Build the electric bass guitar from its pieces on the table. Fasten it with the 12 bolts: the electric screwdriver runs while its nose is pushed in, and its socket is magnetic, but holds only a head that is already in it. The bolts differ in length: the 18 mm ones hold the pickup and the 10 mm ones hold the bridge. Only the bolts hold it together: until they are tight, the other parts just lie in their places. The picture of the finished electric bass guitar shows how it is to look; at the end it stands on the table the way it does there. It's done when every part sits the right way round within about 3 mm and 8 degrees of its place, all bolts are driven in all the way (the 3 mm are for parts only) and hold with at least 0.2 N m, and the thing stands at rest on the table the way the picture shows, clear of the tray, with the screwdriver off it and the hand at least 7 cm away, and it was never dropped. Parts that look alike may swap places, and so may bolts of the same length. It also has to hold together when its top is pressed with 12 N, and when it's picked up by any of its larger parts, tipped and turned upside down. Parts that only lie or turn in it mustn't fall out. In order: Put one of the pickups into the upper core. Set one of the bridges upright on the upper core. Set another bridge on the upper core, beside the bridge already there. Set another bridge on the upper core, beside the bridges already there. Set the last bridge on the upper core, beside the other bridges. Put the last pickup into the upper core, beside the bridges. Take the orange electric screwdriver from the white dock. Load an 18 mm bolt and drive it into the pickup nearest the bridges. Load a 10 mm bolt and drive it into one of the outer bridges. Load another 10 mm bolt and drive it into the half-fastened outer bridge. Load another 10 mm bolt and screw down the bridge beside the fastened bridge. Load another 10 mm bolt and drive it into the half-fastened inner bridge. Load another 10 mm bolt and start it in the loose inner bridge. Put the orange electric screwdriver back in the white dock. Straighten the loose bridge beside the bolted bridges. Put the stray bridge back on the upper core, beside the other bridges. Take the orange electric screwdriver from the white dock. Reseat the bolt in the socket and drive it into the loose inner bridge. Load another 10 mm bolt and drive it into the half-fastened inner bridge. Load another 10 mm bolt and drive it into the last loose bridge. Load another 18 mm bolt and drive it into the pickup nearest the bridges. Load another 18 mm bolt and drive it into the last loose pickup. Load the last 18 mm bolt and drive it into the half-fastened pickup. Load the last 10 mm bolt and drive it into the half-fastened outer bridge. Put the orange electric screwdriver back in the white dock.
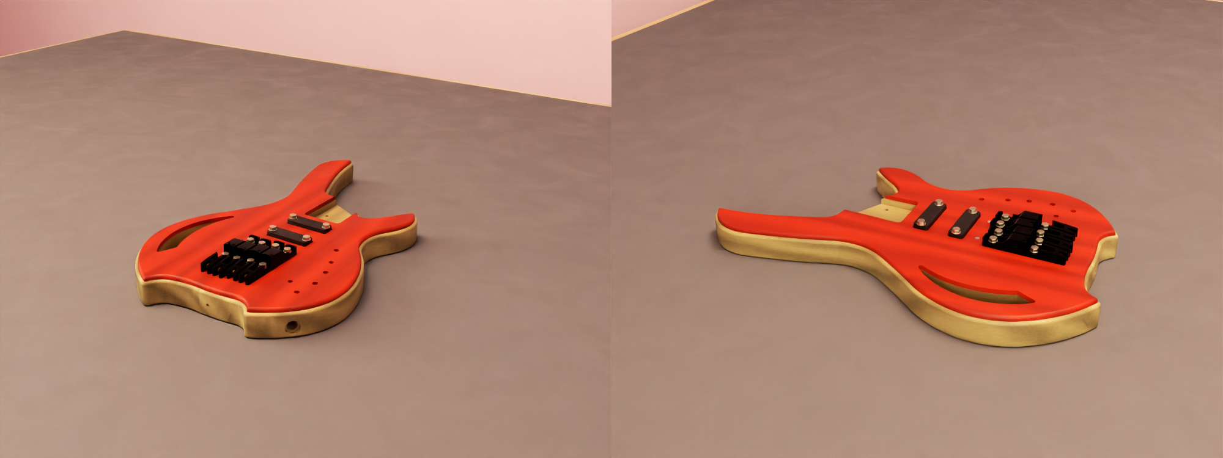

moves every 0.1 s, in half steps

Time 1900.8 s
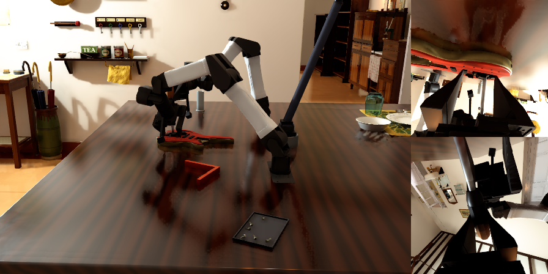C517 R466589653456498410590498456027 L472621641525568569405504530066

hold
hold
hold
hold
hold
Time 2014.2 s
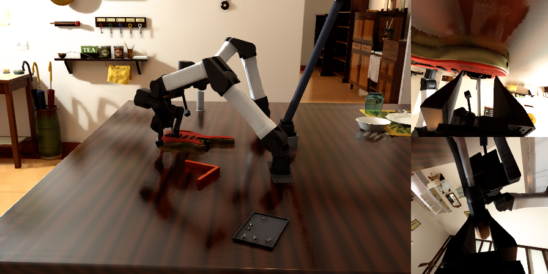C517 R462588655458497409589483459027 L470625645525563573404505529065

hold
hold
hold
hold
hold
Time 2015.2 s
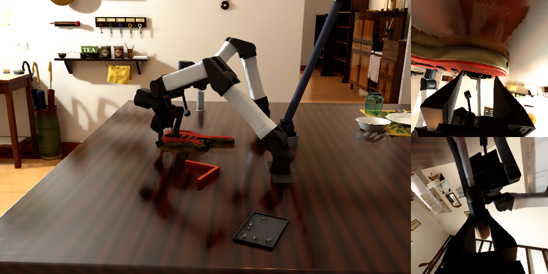C517 R462588655458497409589483459027 L470625645525563573404505529065

hold
hold
hold
hold
hold
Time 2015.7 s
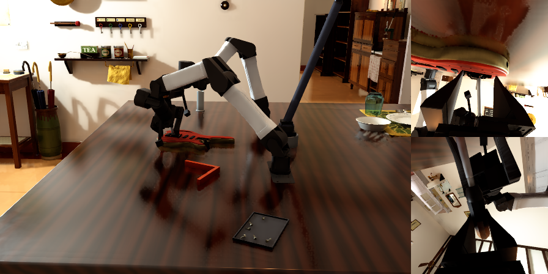C517 R462588655458497409589483459027 L470625645525563573404505529065

hold
hold
hold
hold
hold
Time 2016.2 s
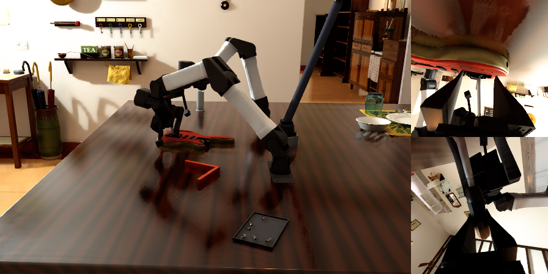C517 R462588655458497409589483459027 L470625645525563573404505529065

hold
hold
hold
hold
hold
hold
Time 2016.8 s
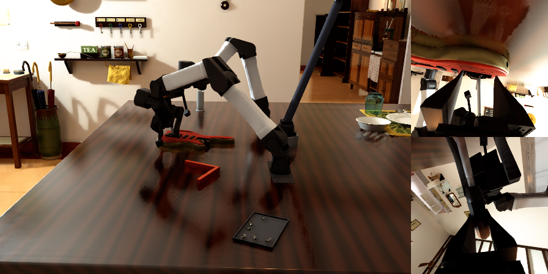C517 R462588655458497409589483459027 L470625645525563573404505529065

hold
hold
hold
hold
hold
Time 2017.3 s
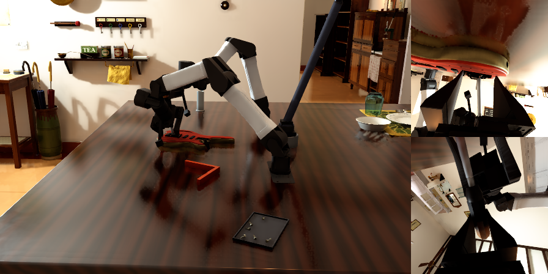C517 R462588655458497409589483459027 L470625645525563573404505529065

hold
hold
hold
hold
hold
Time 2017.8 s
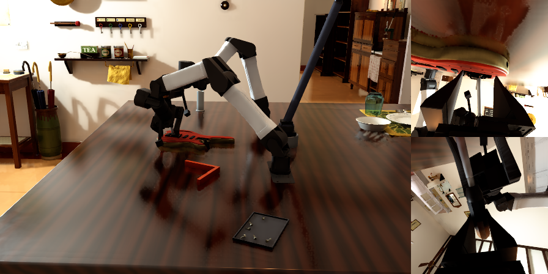C517 R462588655458497409589483459027 L470625645525563573404505529065

hold
hold
hold
hold
hold
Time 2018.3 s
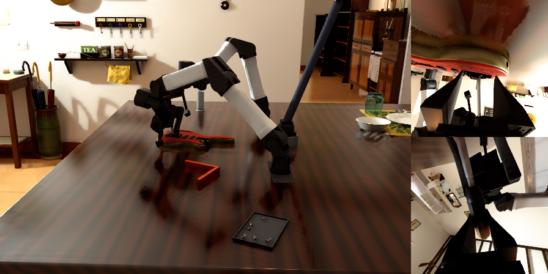C517 R462588655458497409589483459027 L470625645525563573404505529065

hold
hold
hold
hold
hold
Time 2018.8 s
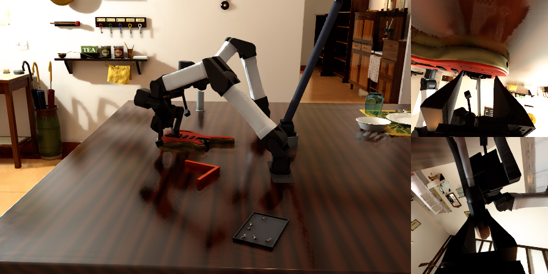C517 R462588655458497409589483459027 L470625645525563573404505529065

hold
hold
hold
hold
hold
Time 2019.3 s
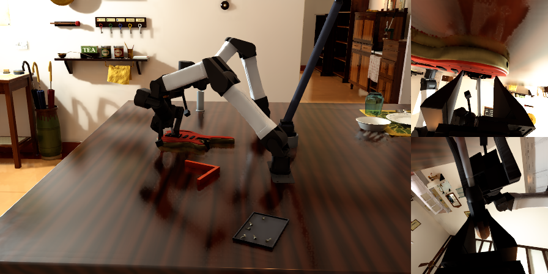C517 R462588655458497409589483459027 L470625645525563573404505529065

hold
hold
hold
hold
hold
